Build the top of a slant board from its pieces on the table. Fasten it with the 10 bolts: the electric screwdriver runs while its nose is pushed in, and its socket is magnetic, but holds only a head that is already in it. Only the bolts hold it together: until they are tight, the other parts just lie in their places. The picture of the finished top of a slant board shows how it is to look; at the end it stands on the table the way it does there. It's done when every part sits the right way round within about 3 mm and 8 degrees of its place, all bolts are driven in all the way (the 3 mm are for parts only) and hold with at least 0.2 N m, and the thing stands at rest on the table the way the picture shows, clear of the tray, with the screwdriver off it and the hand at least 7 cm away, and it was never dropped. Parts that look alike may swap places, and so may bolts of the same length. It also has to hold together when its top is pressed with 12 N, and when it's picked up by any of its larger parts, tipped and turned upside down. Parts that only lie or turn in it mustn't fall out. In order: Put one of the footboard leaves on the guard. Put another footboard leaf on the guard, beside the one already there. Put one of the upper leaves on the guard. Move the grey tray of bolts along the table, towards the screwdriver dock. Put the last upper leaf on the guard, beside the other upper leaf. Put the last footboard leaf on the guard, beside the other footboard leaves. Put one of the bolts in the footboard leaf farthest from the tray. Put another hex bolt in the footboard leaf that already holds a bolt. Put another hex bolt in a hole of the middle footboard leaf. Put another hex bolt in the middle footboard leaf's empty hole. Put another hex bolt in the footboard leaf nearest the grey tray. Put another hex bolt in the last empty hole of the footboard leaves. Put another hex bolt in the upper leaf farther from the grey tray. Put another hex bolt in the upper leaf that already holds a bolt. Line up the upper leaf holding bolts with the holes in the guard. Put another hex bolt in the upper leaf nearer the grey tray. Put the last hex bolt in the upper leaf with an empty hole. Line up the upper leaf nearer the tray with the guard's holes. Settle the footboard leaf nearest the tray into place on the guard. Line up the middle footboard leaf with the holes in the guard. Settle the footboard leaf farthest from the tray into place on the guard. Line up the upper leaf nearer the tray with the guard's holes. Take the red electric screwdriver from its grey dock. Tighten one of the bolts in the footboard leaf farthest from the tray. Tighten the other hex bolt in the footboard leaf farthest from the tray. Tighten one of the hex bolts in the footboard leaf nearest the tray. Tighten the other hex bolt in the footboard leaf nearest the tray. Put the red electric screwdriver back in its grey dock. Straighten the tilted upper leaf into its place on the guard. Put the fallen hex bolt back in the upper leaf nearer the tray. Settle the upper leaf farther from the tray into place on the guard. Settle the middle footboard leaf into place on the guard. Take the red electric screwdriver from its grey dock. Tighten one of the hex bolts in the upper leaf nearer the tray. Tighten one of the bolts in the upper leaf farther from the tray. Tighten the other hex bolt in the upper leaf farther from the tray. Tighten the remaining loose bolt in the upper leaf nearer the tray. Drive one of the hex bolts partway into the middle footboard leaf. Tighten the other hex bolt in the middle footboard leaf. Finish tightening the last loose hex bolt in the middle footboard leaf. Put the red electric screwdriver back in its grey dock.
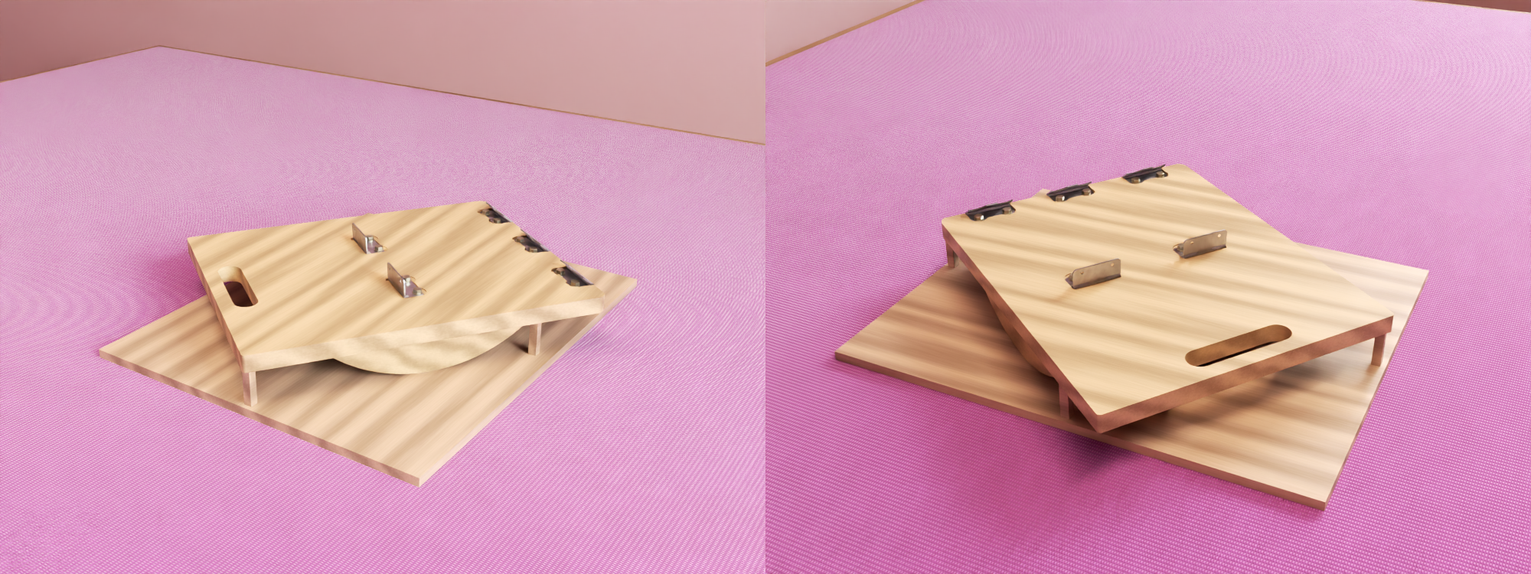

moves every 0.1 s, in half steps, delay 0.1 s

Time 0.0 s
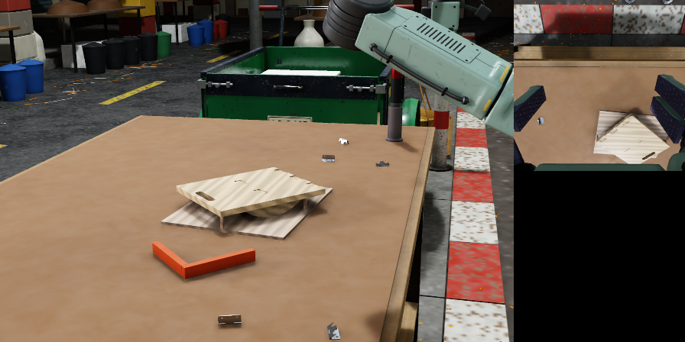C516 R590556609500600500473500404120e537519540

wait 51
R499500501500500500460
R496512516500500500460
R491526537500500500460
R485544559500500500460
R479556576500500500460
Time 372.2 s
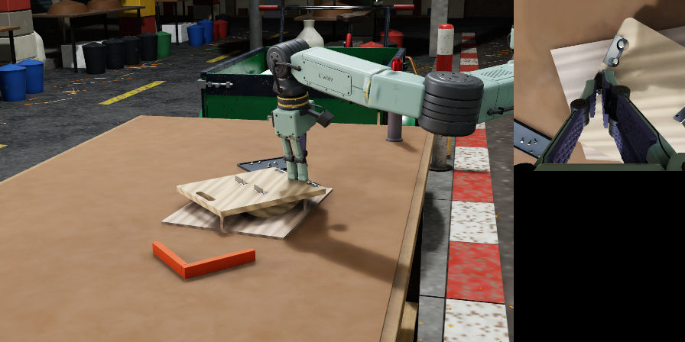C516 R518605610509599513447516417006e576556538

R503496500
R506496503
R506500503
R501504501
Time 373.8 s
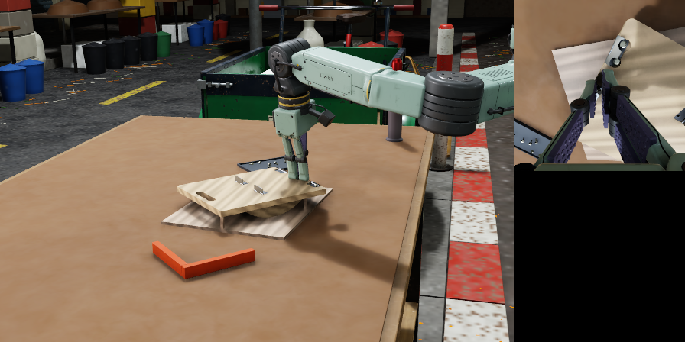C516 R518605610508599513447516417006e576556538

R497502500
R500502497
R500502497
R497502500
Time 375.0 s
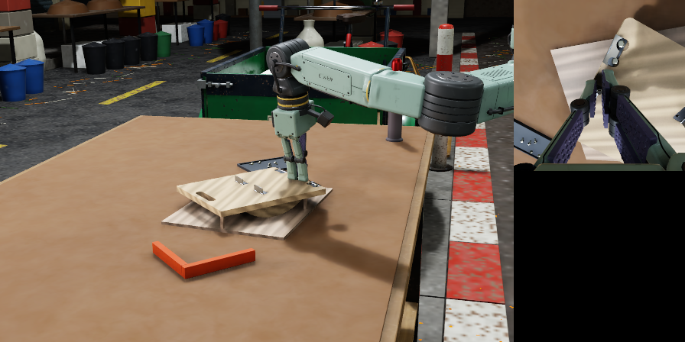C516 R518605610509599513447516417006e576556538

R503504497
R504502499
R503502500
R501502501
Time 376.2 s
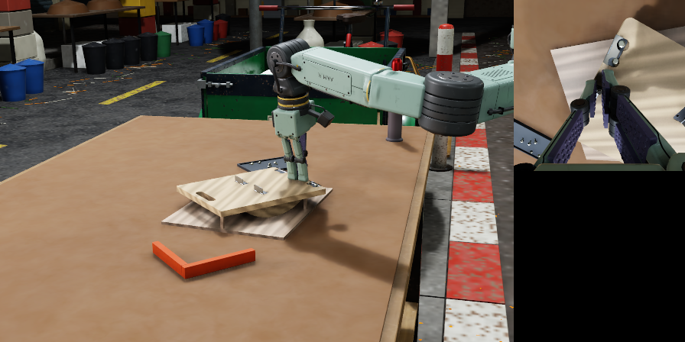C516 R518605610509599513447516417006e576556538

hold
hold
hold
hold
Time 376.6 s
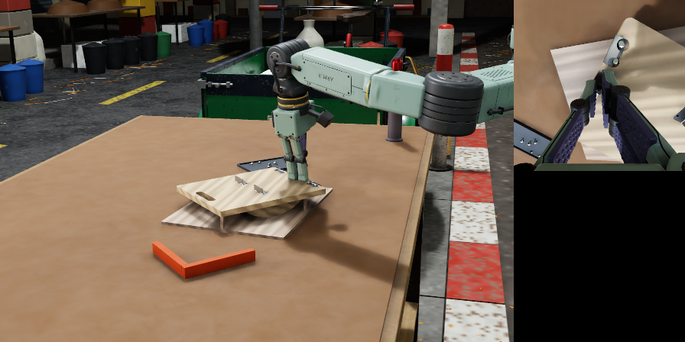C516 R518605610509599513447516417006e576556538

hold
hold
hold
hold
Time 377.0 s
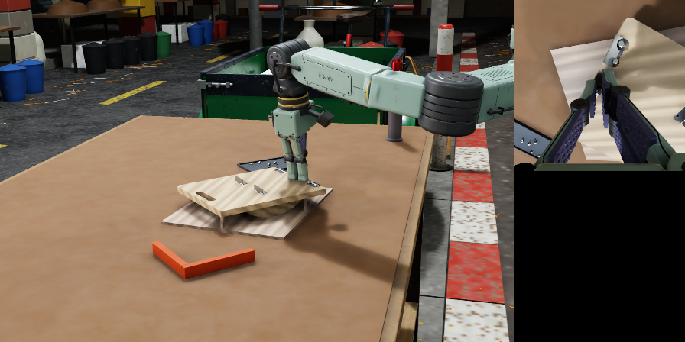C516 R518605610509599513447516417006e576556538

hold
hold
R499502499500500500515
R499502499500500500504
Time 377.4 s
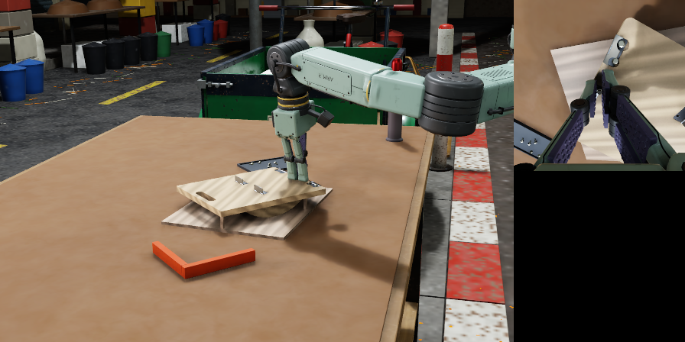C516 R518605610509599513447516417006e576556538

hold
hold
hold
hold
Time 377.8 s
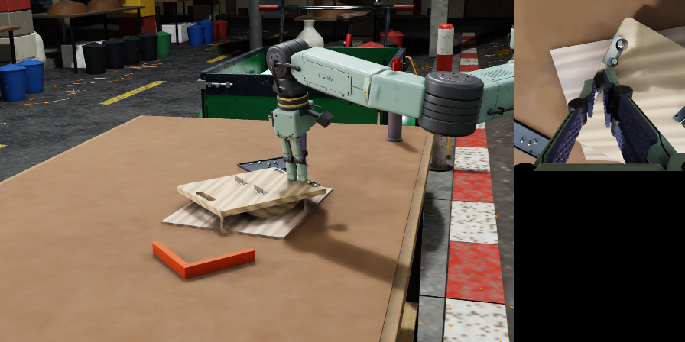C516 R518605610509599513447516417010e576556538

R499498499
R497492500
R499488501499500501520
R501484501
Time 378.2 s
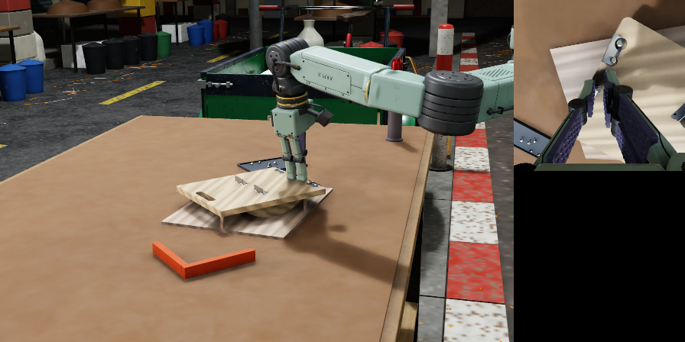C516 R518604610509599513447516417010e576556538

R501484499500500500540
R501486499501500499539
R501488499
R500492500
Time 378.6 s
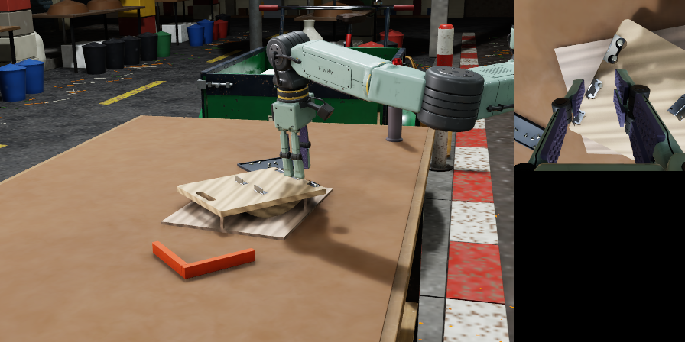C516 R518601610509599513447516417041e576554538

R499494501
hold
hold
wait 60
R500498503500498500464
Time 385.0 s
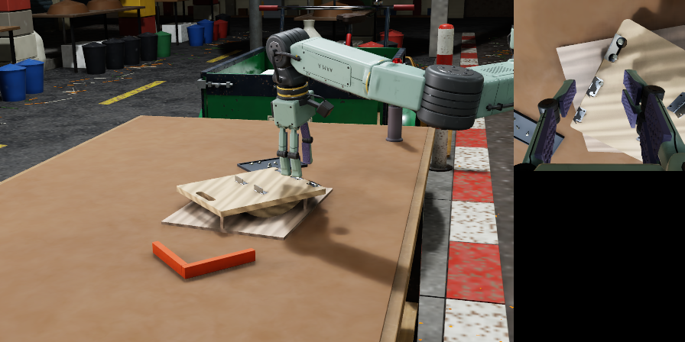C516 R518600610509599513447516417058e575553539

R500488511499496501500
R500478528499490501500
R499482557497480503500
R499492582496472501500
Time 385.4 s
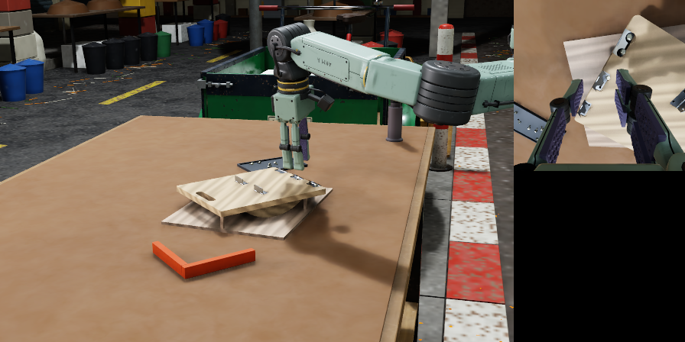C516 R518597614507599513451515414035e574552540

R497498592494470503500
R496498593494468503500
R496498596494466503500
R496500599496466501500
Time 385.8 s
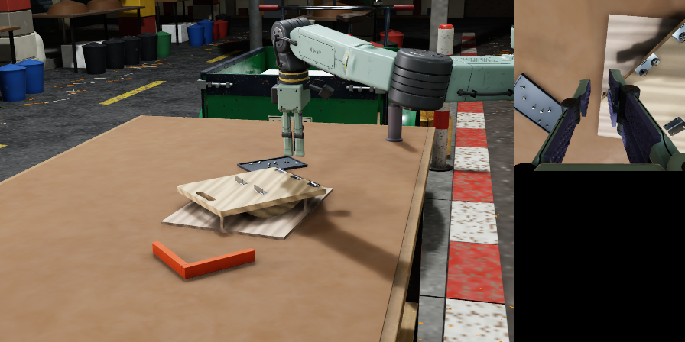C516 R517596633503599510471510405022e566548551

R497502600496466501500
R496502593494468500500
R496500593493468501500
R496498596494468503500
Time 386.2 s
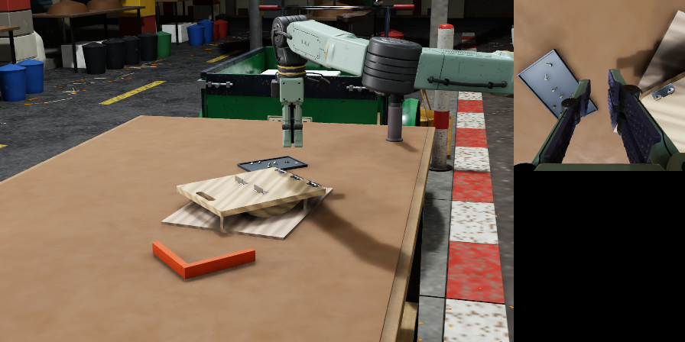C516 R516597654501600505495505400022e557544567

R496500599496466501500
R495502592494468500500
R495516581496472499500
R496534568497476500500
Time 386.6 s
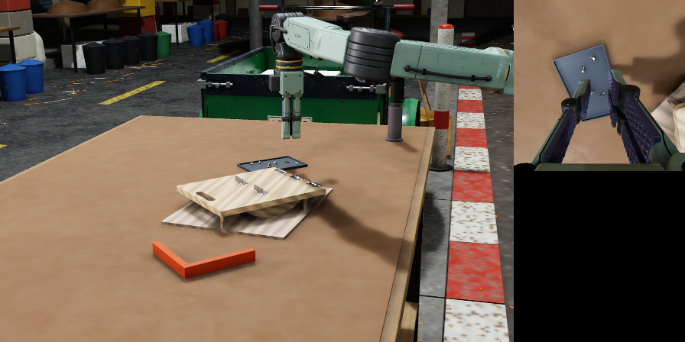C516 R515597674500600501519501402022e551541588

R498552541499486501500
R500558517
R500554503501498501500
R500542500
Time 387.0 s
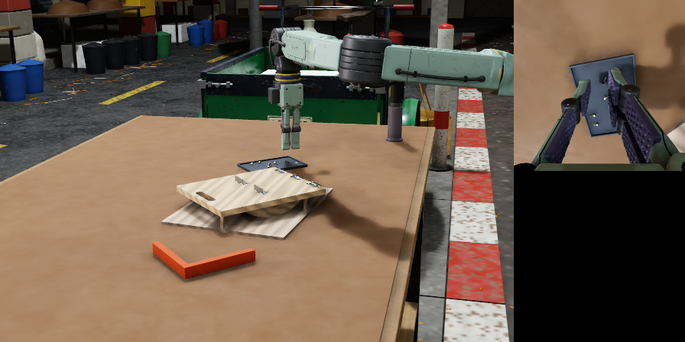C516 R515608682500600499528499404022e549545598

R500522500
hold
R499500499
R499500499
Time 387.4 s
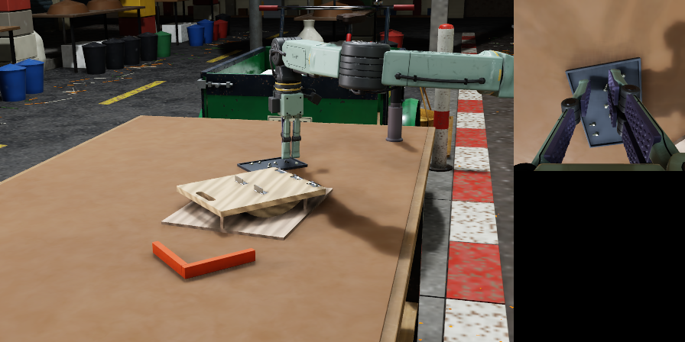C516 R515612682500600500528500404022e549548598

hold
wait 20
R500500500500496500500
R500500500500480500500
R500500500500462500500
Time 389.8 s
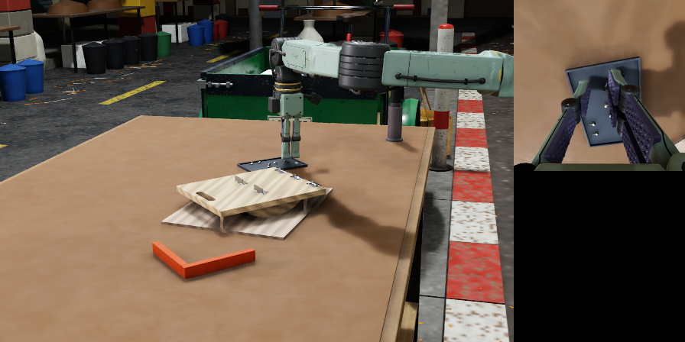C516 R515612681500600500529500404022e549548598

R499500501500444500500e500504503
R497500503500430500500
R496502501500422500500
R494500500500420500500
